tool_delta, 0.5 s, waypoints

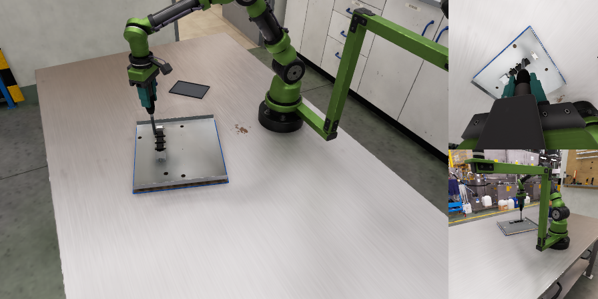R -234 584 872, 0 100 0, 33 0 95, 30. Camera 752, 0 67 74, 100 0 0

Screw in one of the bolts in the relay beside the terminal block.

R500500505500500500470
